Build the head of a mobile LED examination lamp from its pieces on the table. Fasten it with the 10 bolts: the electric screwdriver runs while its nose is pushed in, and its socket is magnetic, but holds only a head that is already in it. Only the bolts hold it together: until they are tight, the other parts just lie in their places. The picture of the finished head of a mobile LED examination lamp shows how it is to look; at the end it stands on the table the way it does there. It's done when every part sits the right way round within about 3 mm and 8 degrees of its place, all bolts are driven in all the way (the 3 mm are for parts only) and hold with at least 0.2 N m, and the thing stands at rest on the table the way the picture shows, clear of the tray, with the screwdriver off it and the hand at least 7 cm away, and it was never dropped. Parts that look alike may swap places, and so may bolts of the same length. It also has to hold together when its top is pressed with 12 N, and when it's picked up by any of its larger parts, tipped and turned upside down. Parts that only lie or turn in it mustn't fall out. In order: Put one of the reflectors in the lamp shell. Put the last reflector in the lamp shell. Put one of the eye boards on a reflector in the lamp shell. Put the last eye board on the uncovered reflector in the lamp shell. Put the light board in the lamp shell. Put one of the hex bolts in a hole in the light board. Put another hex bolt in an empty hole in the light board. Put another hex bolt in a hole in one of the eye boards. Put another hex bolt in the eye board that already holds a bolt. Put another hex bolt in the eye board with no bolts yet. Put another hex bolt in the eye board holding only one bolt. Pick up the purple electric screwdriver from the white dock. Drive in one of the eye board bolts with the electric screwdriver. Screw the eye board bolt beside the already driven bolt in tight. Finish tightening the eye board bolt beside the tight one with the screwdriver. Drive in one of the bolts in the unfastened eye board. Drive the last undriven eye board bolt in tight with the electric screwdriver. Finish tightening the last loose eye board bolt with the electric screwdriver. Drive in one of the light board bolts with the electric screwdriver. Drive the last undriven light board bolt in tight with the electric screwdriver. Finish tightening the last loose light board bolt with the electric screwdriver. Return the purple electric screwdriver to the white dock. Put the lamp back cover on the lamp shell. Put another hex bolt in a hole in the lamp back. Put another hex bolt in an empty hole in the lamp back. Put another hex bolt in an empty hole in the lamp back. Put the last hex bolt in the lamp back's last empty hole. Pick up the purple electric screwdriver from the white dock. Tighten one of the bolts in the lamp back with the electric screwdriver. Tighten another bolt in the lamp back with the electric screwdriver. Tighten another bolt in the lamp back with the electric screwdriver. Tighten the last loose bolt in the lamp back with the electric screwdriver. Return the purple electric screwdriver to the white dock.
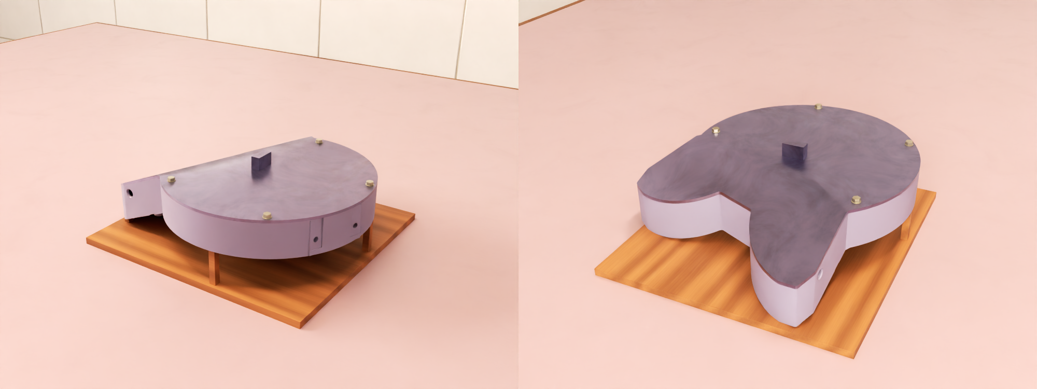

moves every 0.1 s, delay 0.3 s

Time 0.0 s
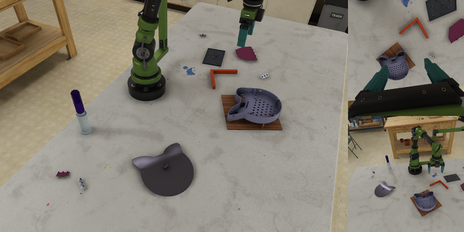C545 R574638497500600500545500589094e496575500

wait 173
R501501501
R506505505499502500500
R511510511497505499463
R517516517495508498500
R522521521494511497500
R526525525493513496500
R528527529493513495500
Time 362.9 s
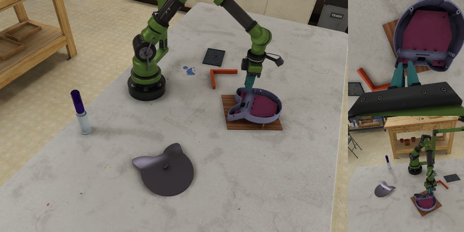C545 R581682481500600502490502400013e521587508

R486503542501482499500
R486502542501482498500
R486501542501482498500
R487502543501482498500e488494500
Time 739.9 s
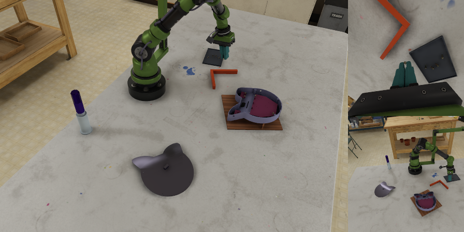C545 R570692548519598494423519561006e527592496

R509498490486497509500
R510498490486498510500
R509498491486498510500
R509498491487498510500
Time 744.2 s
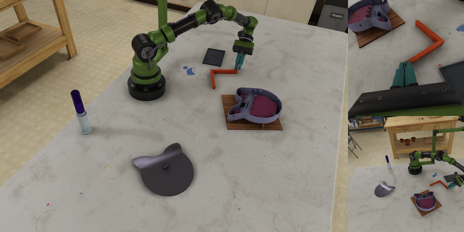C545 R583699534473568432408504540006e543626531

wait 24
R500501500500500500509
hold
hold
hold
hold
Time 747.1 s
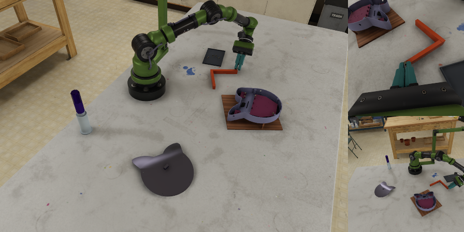C545 R583699534473568432409504540006e543627531

hold
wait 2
R500500500502500499500
R500499500507500498500e503489483
R500499500511500496500
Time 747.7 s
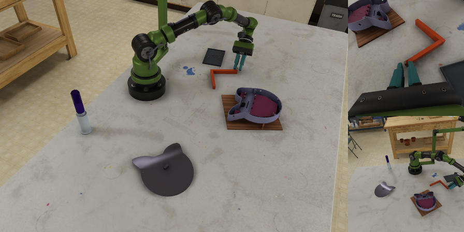C545 R583700534473568432409504540015e543627531

R501499501513500494500
R501499502515500494500
R501498501516500494500
R500498501516499494500
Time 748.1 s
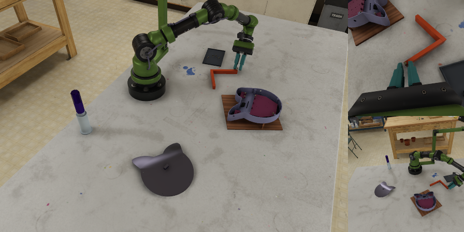C545 R583699534476577440409503540015e544622525

R500498501516499494500
R500498501516500494500
R500498501516500494500
R500498501516500494500
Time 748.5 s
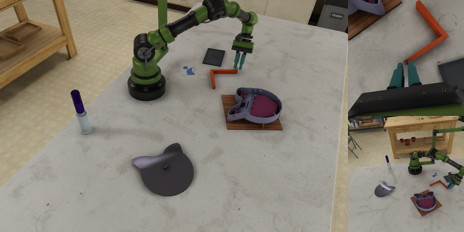C545 R584699535485590460408503540015e543613511

R500498500516500494500e492491465
R500498500516500494500
R500498501516500494500
R500498501516500494500
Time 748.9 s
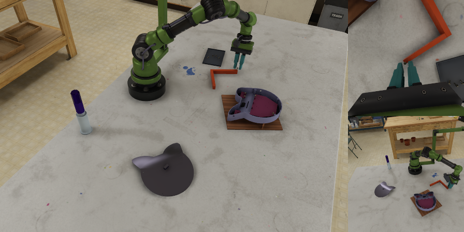C545 R584698535494598483409502541015e539606497

R501498500516499494500
R501498500515499494500
R500498500514500495500
R500499499512500495500
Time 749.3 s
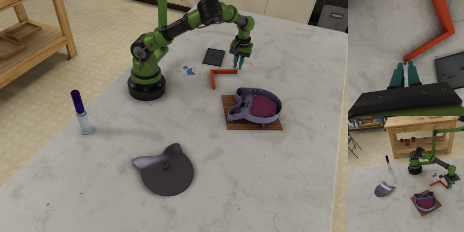C545 R584697536503600504409501541015e535603483

R500499500510500496500
R500499500507500497500
R500500500504500499500
hold
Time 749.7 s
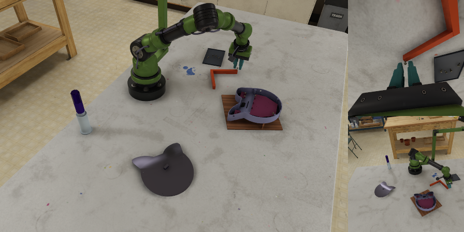C545 R584696535512596526408501540015e531604471

hold
hold
hold
hold
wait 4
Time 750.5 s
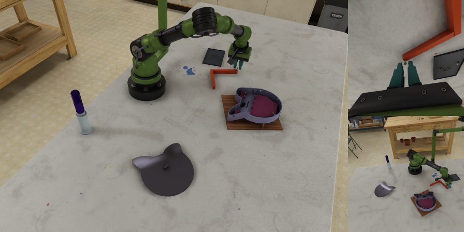C545 R584696535514594531408500540015e529605467

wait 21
R500500500500500500492
hold
hold
R500500500500500500497
hold
hold
hold
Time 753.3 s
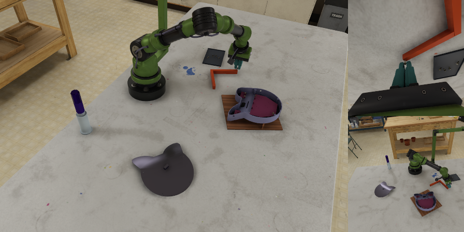C545 R584696535514594531408500540006e529605467

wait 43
R500494500
R500485500e495496497
R499476496500501500500
R499468492500503500500
R498470480500507500500
R497477464499512500500
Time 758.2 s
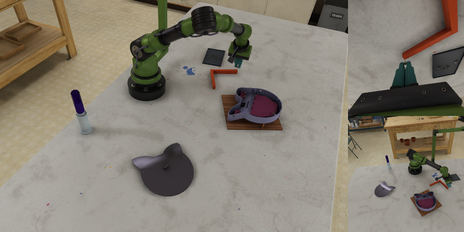C545 R584693536514594531408500540006e528604467

R495485454499516500500
R496491452500518500500e467488484
R496494450500518500500
R495495449500518500500
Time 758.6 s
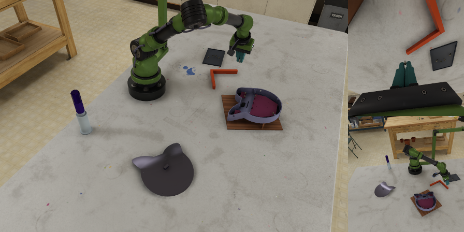C545 R583681526517594529413500550006e518597463

R495495447500518500500
R495494447499518500500
R494494448499518500500e474494495
R494494448500518500500
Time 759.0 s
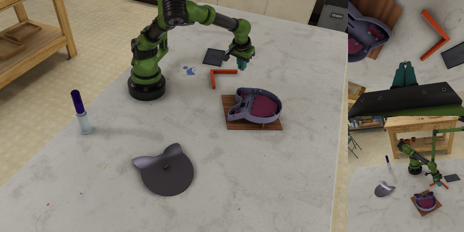C545 R580678504525594523430501572006e503592457

R495493448500518500500
R495493449499518500500
R495499453499517500500e489493507
R495507458499515500500e497492510
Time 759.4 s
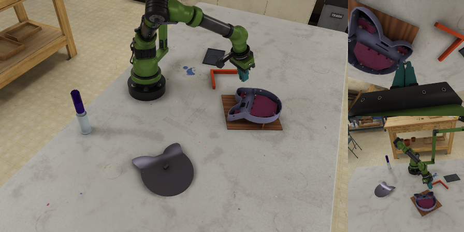C545 R578675481531594515453501588006e491589455

R496516470500510500500e505495509
R498523484500506500500
R499524493
R500521498
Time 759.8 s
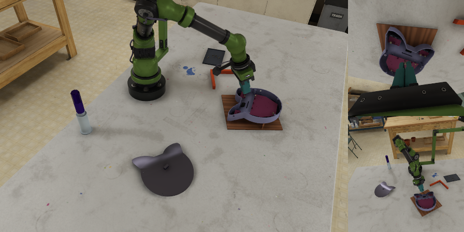C545 R575675460534594506477502597006e486586457

R500513500
R500505500
hold
hold
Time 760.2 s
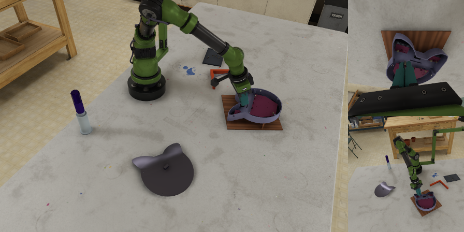C545 R575684456534594505482501598006e490588456

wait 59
R500501500
R500506500
R500511500
R500513501
R499513501
